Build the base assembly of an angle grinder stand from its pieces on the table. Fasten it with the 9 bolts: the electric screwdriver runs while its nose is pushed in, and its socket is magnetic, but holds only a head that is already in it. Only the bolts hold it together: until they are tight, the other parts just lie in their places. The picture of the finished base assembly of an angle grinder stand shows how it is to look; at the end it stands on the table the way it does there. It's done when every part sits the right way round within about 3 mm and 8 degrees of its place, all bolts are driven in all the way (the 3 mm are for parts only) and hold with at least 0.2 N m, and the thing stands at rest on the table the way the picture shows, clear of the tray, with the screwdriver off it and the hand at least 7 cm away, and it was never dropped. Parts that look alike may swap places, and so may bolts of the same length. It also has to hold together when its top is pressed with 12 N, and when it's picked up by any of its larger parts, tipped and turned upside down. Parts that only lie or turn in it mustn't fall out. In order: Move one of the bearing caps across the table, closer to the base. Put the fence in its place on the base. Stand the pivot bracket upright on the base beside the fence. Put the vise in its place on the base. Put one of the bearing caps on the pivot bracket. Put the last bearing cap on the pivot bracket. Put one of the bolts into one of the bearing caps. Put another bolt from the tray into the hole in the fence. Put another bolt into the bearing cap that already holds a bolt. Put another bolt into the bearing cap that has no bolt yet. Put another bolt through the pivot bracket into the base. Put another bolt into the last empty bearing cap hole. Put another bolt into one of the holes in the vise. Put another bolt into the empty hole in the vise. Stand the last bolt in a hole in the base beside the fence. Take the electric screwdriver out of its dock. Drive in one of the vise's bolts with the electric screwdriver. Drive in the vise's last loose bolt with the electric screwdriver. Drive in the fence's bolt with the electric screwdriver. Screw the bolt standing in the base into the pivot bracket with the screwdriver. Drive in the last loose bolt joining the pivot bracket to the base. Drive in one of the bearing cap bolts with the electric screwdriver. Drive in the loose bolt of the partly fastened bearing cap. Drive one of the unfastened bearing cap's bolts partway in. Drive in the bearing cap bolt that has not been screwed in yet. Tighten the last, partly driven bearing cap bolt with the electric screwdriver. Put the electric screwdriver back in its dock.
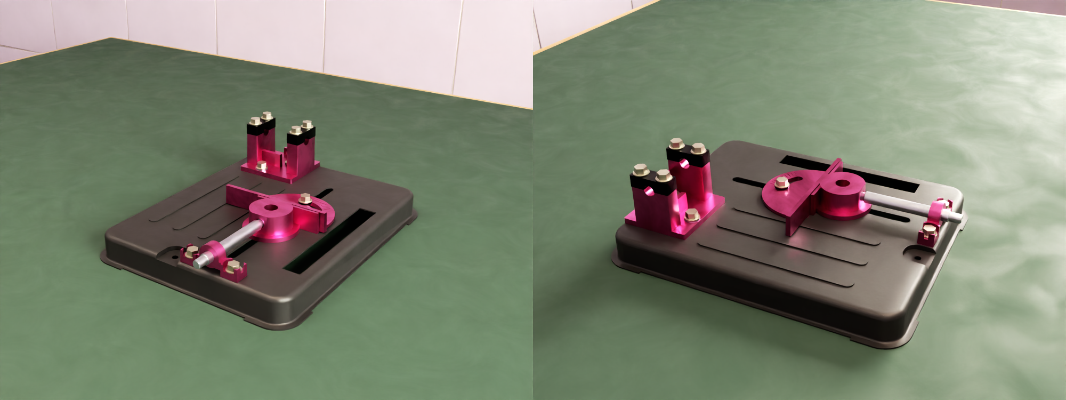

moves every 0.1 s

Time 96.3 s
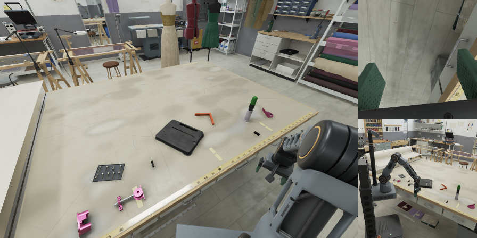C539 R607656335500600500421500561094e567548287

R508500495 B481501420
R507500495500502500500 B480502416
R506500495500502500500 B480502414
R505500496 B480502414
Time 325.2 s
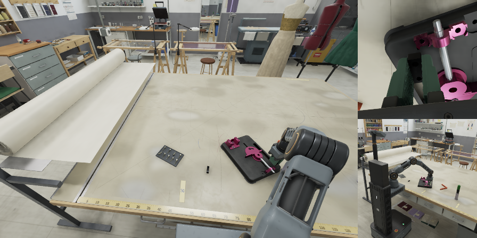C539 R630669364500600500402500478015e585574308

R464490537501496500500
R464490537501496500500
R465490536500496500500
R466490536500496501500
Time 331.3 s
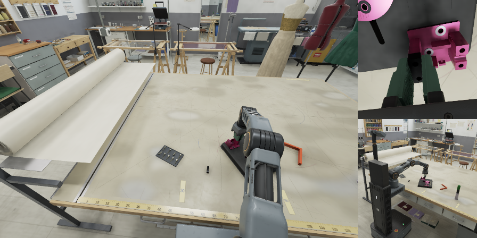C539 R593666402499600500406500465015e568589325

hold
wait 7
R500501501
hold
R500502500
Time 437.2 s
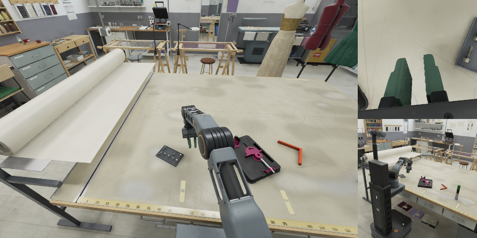C539 R520659378510582444402517508019e530589328

R475511490493516508500
R475512491491516507500
R476512492490516507500
R476512492490515507500
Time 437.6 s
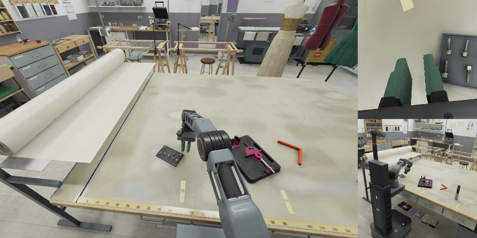C539 R510664374488574434405510529019e530595330

R477512492490514507500
R477512492489514506500
R477512492488513506500
R481513493490511505500
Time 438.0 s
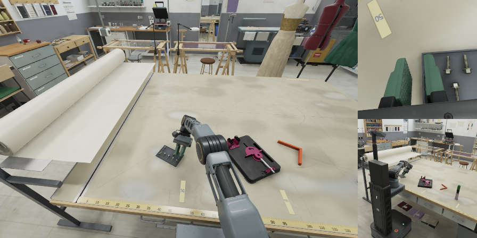C539 R500669371469561427411508545019e530602331

R487516495492508503500
R493513497495505502500
hold
hold
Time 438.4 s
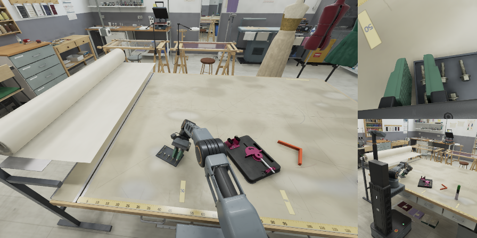C539 R497673370463556426414509550019e530608332

hold
hold
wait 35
R500502500500498500500
R499504501500495499500
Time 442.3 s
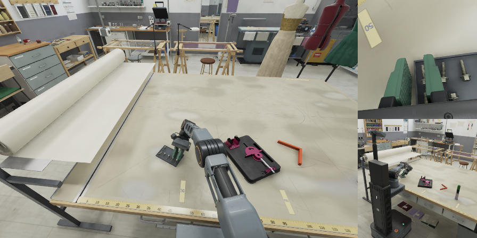C539 R497673370464556425413509548019e530608332

R498509501500494499500
R498513501500495500500
R499513500
R499510500
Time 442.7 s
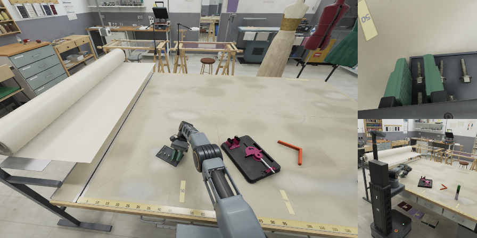C539 R497678370469556423410509543019e528617332

R499506500
hold
hold
hold
hold
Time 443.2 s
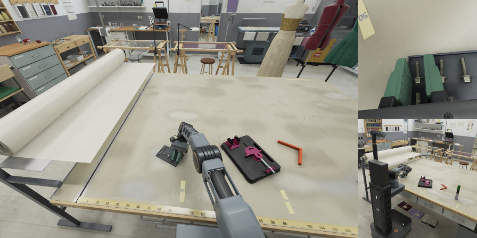C539 R496679370469556424410509543019e528618332

hold
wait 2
R500500500500500500488
hold
hold
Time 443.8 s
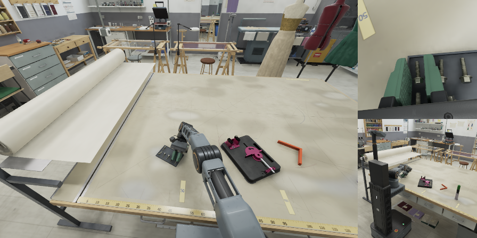C539 R496679370469556424410509543019e528618332

hold
hold
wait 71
R500499500
R500493500
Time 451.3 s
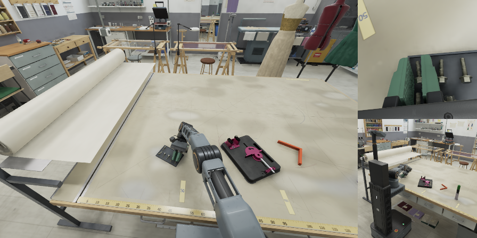C539 R496679370469556424410509543013e528618332

R502487499500501499500
R510485497501504496500
R519487495503507492500
R528490493504510489500
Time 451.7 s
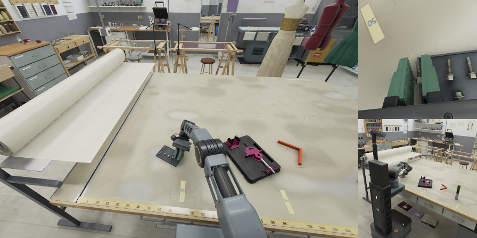C539 R499674370468558425412512547013e530606332

R533494493504511487500
R535496494504512486500
R535497494505512486500
R535497494505512486500
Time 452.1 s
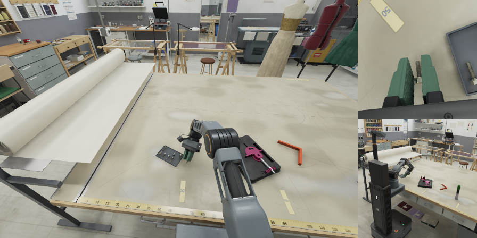C539 R512672367468568434425524562013e537589329

R535497494504512486500
R534497495504513486500
R534497496504513486500
R534498496505512486500
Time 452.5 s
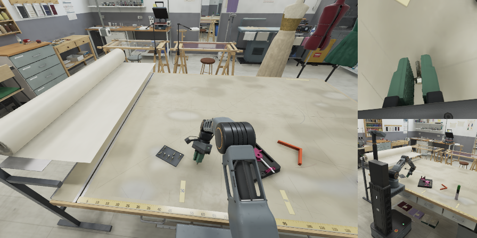C539 R528671364472579446446534577013e544579325

R534498497504512486500
R535498499504512486500
R535499502504512487500
R536499504505512486500
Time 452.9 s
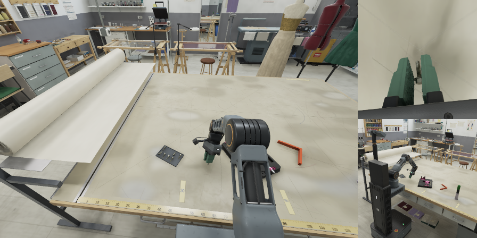C539 R543670363480587455468537587013e549573321

R537498506505512486500
R537498508504512486500
R537498510504512486500
R536498512505512486500
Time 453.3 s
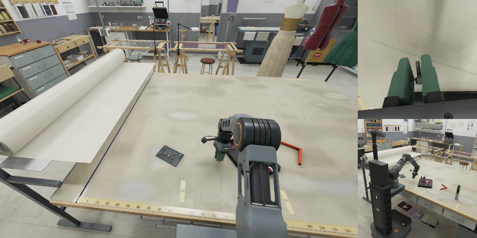C539 R559670367491593464492536593013e554571319

R535497514505512486500
R535497516504512486500
R536498517504513486500
R537498518505513486500
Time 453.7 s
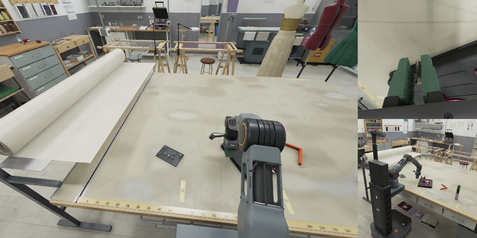C539 R574668373504595470516529594013e558573319

R537498519505512486500
R537498520504512486500
R537498521504512486500
R538498521505512486500
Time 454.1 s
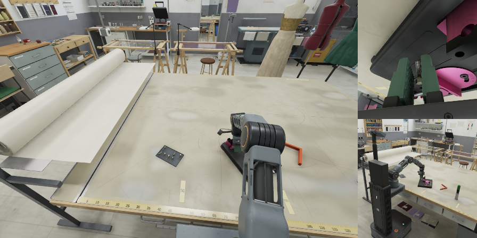C539 R589668381517595474537518591013e562579322

R538498521505512486500
R536499521505512487500
R532501519504511488500
R524507514503508490500
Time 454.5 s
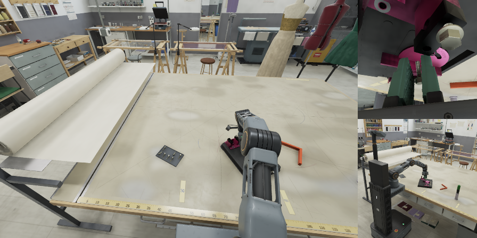C539 R604667389530592476555504584013e566590326

R515511508502505494500
R507508503501502497500
hold
hold
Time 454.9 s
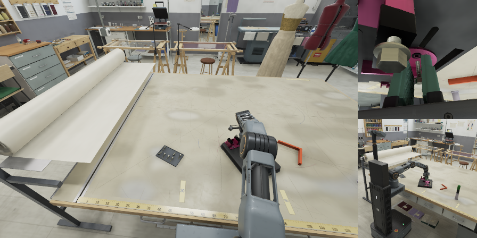C539 R608670391535591476559499581013e567596328

hold
hold
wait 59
R500502500501500500500
R500504500502500500500
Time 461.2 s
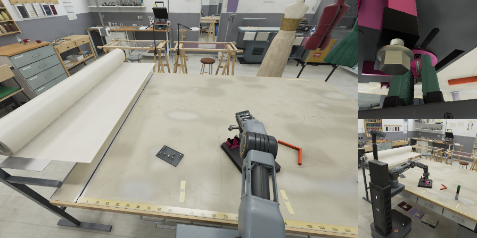C539 R608670391535591476558499581013e567595328

R501504500
R501504500501500499500
R500504500
R499503499501500500500
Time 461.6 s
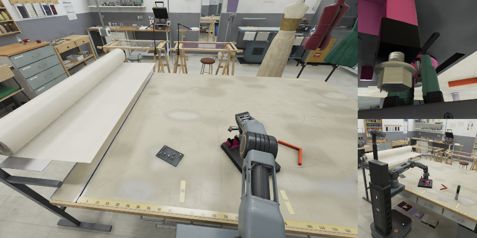C539 R608672391536591478558497581013e567595328

R500502499
hold
R501501501
R501501501
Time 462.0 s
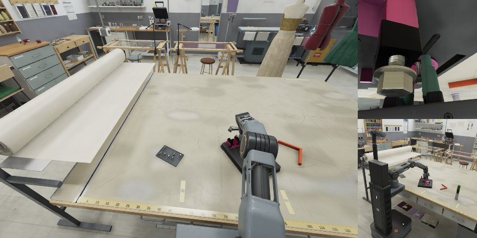C539 R608673391535591478558497581013e567595328

R500502501
R499502500
hold
R499501499
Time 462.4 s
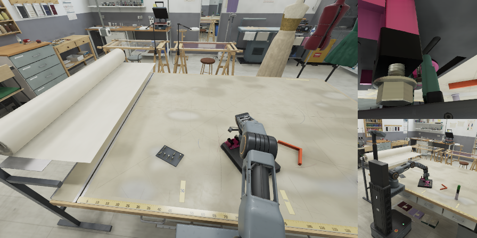C539 R608674392535591478558497581013e567596328

R500502499
hold
R501502500
hold
R501502501
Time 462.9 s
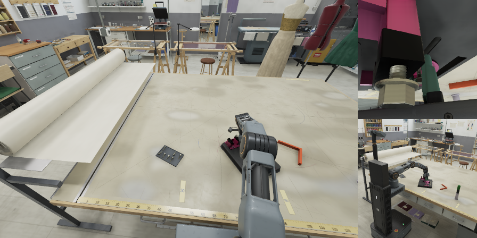C539 R608674391535591478558497581013e567596328

hold
hold
R500501500
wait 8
R500501499
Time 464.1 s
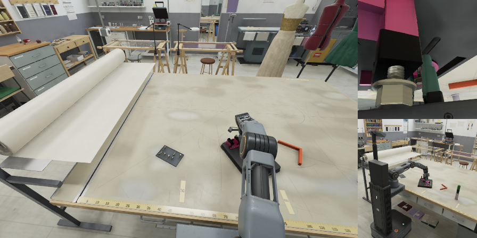C539 R608674392535591478558497581013e567596328

hold
hold
R500501499
hold
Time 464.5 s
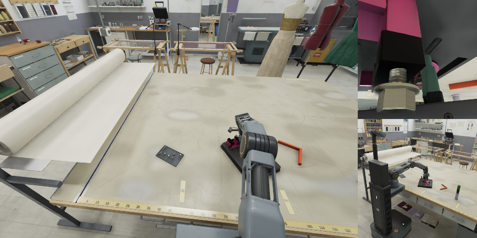C539 R608674391535591478558497581013e567595328

R501501500
R501501501
R500501501
R499501501
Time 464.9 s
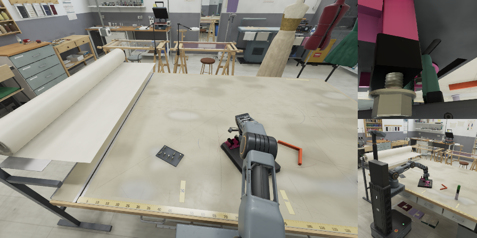C539 R609675391535591478558497581013e568596328

R498502500
R499502499
R500501499
R501501499
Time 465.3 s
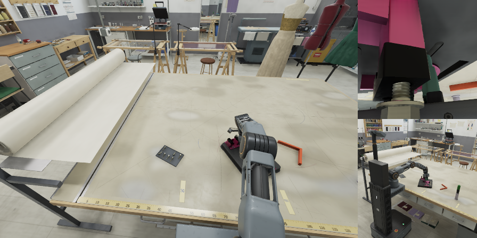C539 R608675391535591478558497581013e567596328

R501501500
hold
R500501501
hold
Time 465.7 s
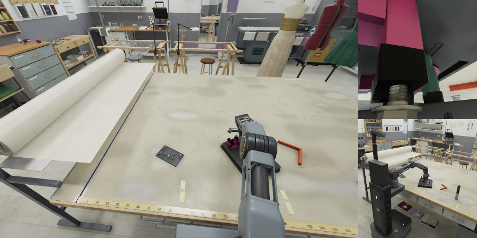C539 R608676391535591478558497581013e568597328

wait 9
R500501500500500500514
R500501500500500500505
hold
hold
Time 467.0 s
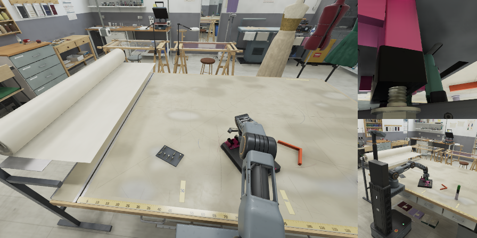C539 R608676391535591478558497581018e567597328

hold
hold
hold
R499496500
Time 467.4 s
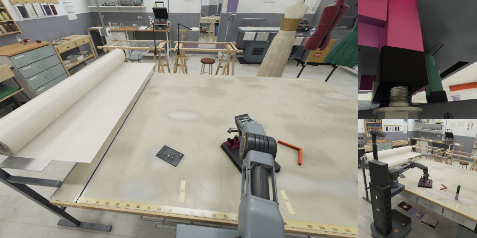C539 R608676391535591478558497581018e567597328

R498488501
R498486501
hold
hold
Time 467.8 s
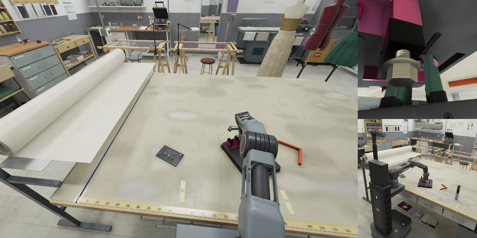C539 R608672392535591478558497581018e567594328

hold
hold
hold
hold
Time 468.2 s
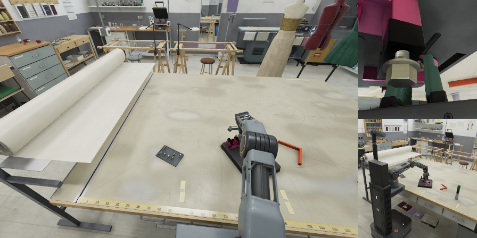C539 R608672392535591478558497581018e567594328

hold
hold
hold
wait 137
R500494501
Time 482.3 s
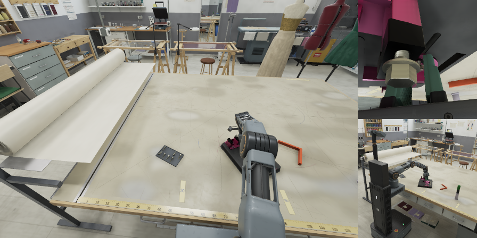C539 R608672392535591478558497581018e567594328

R500483501502500500500
R492474500501498502500
R477473498498494505500
R464478497495490509500
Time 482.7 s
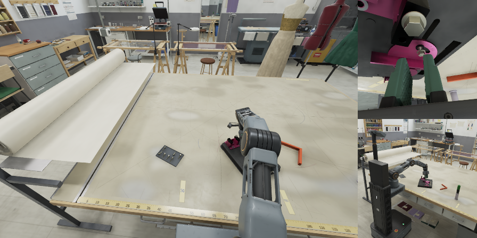C539 R604663392533592480555498583018e565588326

R457483495494488512500
R456488494493487513500
R454492494493486513500
R454494494493487512500
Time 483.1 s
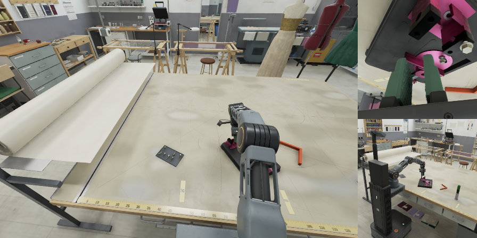C539 R585657390521595477538514592018e559580324

R456494494494487512500
R457495495494486513500
R458495495494487513500
R457496495495487513500
